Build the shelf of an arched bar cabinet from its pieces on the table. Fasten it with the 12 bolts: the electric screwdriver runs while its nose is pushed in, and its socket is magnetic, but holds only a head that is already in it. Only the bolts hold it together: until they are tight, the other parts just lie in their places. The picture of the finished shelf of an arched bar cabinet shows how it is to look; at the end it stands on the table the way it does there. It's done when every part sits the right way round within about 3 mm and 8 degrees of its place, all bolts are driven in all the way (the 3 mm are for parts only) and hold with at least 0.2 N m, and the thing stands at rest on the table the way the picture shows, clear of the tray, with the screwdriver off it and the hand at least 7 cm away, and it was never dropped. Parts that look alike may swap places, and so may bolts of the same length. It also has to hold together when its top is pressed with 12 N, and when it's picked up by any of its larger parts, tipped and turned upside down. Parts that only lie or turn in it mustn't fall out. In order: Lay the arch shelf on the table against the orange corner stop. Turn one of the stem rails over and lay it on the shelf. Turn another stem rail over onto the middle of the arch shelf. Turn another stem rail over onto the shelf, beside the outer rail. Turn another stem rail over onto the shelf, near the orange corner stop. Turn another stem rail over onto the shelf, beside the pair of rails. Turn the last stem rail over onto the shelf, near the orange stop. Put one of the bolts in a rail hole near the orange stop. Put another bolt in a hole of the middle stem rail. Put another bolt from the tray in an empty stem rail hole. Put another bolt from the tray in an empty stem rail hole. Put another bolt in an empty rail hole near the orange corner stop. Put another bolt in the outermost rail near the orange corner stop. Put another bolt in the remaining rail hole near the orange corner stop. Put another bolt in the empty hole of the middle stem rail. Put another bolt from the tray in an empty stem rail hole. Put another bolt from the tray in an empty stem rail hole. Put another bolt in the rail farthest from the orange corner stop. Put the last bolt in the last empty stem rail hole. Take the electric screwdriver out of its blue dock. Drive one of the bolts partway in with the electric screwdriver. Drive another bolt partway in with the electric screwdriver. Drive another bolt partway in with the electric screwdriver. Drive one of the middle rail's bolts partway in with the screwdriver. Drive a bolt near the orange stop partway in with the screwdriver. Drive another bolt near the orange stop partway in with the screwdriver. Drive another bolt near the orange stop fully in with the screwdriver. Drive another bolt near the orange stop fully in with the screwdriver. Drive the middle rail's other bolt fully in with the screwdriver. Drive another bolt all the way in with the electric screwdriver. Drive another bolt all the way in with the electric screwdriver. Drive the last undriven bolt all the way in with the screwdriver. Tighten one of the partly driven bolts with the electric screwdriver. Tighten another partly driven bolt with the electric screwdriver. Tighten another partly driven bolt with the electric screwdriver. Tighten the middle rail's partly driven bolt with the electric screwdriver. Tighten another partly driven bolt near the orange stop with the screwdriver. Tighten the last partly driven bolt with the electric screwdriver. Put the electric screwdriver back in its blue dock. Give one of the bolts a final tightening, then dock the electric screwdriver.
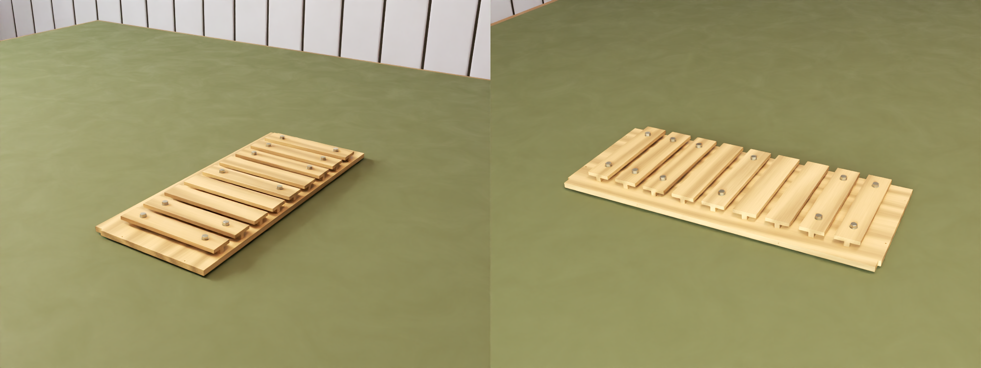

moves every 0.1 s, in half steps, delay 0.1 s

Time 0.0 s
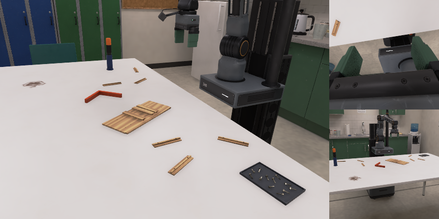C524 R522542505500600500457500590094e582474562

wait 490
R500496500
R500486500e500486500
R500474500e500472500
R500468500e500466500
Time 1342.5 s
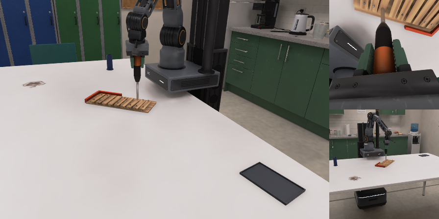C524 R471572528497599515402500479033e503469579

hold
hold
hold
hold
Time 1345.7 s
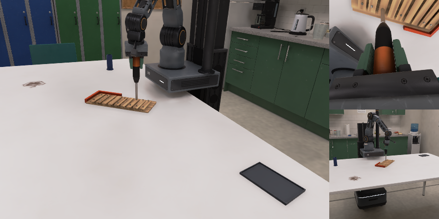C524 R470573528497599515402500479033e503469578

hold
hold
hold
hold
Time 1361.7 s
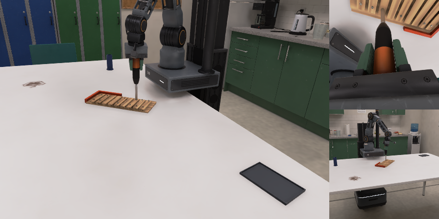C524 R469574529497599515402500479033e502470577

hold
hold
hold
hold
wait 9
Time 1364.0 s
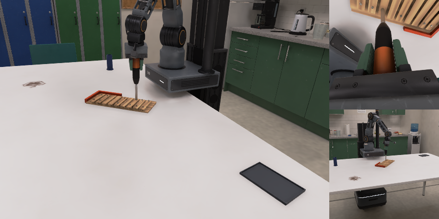C524 R469574529497599515402500480033e502470577

hold
hold
hold
hold
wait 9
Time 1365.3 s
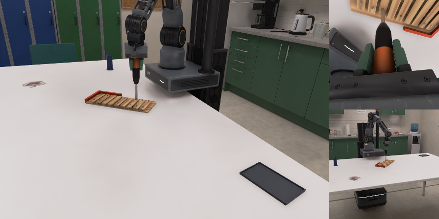C524 R469574529497599515402500480033e502470577

hold
hold
hold
hold
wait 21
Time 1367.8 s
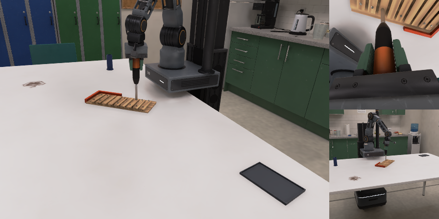C524 R469574529497599515402500480033e502470577

hold
hold
hold
hold
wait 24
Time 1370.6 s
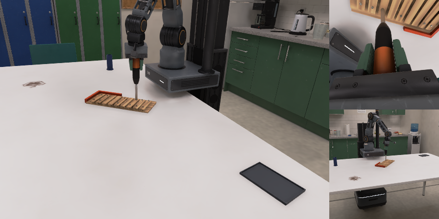C524 R469574529497599515402500480033e502470577

hold
hold
hold
hold
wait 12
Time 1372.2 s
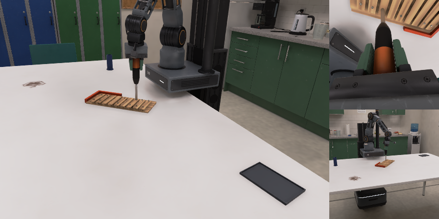C524 R469574529497599515402500480033e502470577

hold
hold
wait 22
R500506500
R501500502
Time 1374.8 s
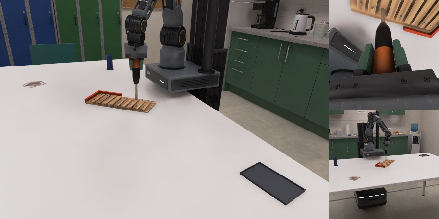C524 R469574529497599515402500480033e502470577

R498496501499500498500
R494498500501500496500
R487502498501500491500
R480502498502500487500
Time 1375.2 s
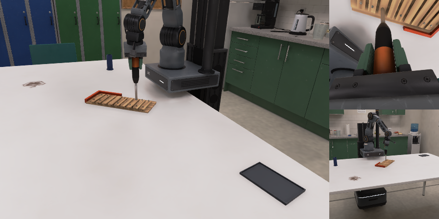C524 R468573528500599515402504479033e501470577

R478502496504500484500
R477504494504500484500
R475504495504500484500
R475506495504500484500
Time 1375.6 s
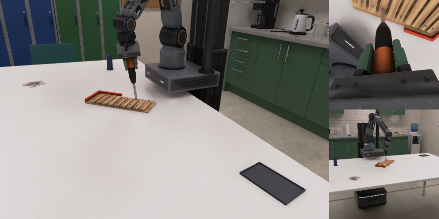C524 R463574527513597518404517480033e495472572

R475506495504500484500
R475506495504500484500
R475508495504500484500
R476508497504500484500
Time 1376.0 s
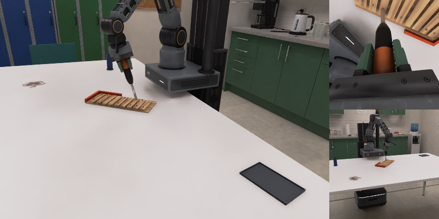C524 R458575526527594521407531480033e488476567

R478508496502500487500
R482508497503500489500
R484506496503500491500
R486504496502500493500
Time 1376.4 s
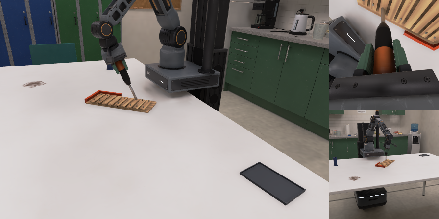C524 R454576525537590523411542481033e482481563

R489502497501500496500
R493498498501500498500
R498494501
R500488500
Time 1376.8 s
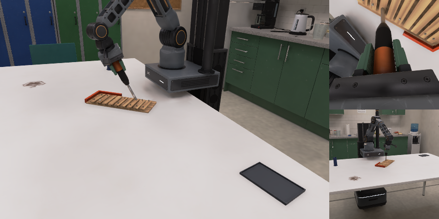C524 R452576525540589524412544482033e480482562

R500486500
R500486500499500498500
R501484502
R502478501501502502500
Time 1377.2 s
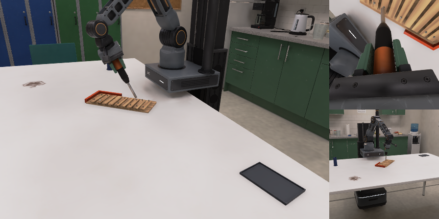C524 R452574525540588524412545481033e481481563

R509474501500506506500
R520476502499512511500
R528480504500518515500
R539484503502522520500
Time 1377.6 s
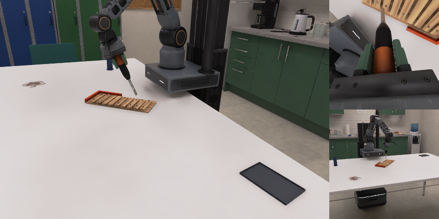C524 R456569526535592520408537489033e486477567

R545486503501524525500
R549488502501526525500
R550490499501528525500
R549492497501528525500
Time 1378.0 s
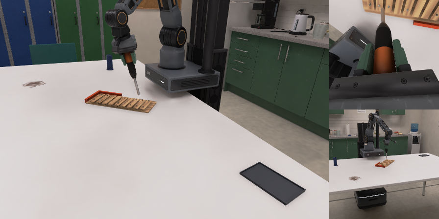C524 R466567526520597516402519509033e497471575

R547492498501524525500
R543494497500522521500
R532496496501518516500
R520498496501512510500
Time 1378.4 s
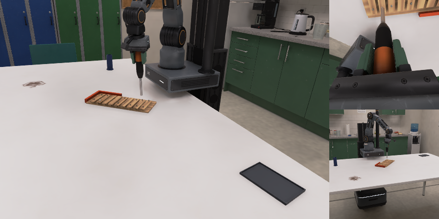C524 R475566525506599515403502525033e504469580

R512498498501506504500
R504498501501502502500
R500498500
hold
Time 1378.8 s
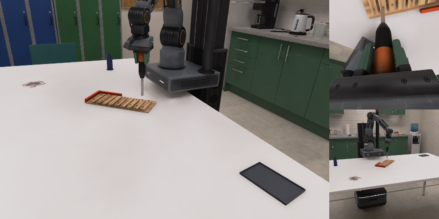C524 R477566525504599515404500528033e505469580

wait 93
R501500502500504500500
R501504504500510500500
R501506504500514500500
R499506504500516500500
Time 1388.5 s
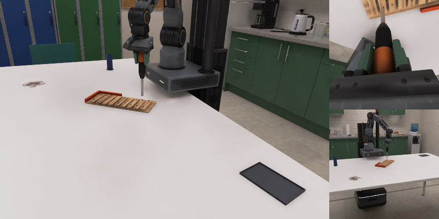C524 R477567525505599515405500532033e505469580

R499506504500516500500
R501506504500514500500
R501506504500514500500
R501508504500516500500
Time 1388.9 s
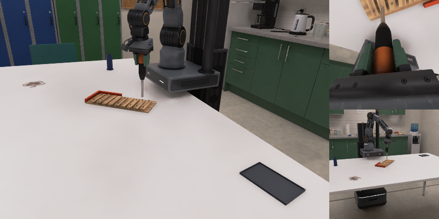C524 R477569526507599514410500543033e504469580

R501508502500512500500
R500506500
R500504500
R500502500
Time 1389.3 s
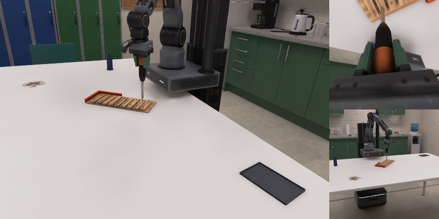C524 R477571526508599514413500549033e504469579

hold
R500500500
hold
R500500500
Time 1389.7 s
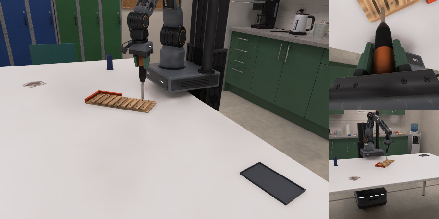C524 R477571526507599514413500549033e504469579

hold
R500500500
hold
R500502500
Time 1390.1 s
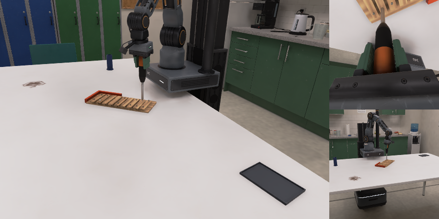C524 R477571526508599513413500549033e504469579

hold
hold
hold
hold
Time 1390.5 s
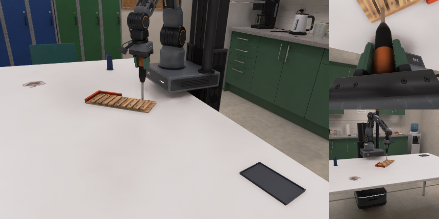C524 R477571526508599513413500549033e504469578

hold
hold
hold
hold
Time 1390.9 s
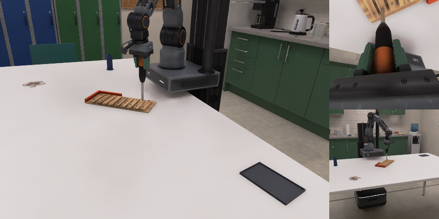C524 R477571526508599513413500549033e504469578

hold
hold
hold
hold
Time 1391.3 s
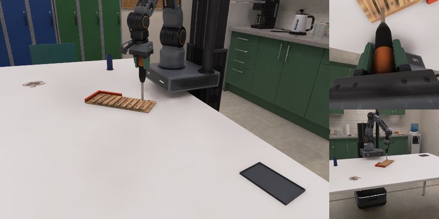C524 R477571526508599513413500549033e504469578

hold
hold
hold
hold
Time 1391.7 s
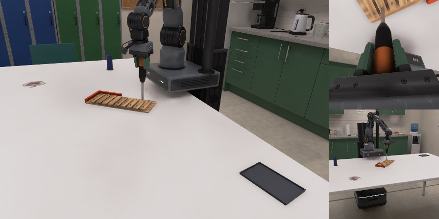C524 R477571526508599513413500549033e504469578

hold
hold
hold
hold
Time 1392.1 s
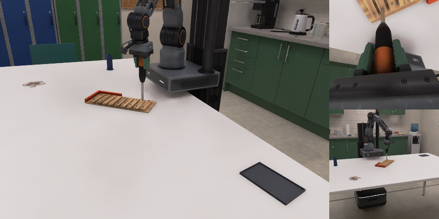C524 R477571526508599513413500549033e504469578

hold
hold
R501502498
hold
